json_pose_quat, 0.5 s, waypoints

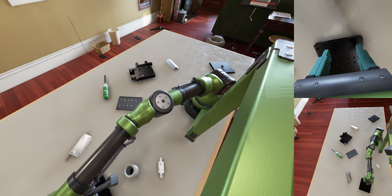R 124 597 40, 0 0 -100, -98 20 0, 62. Camera 28 444 537, 38 -45 -81, -76 -65 0
{"arm": {"position": [0.124, 0.597, 0.040], "rotation": [0.002, -0.632, 0.775, 0.000], "gripper": 0.062}}

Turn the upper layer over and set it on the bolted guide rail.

{"arm": {"position": [0.123, 0.596, 0.026], "gripper": 0.022}}
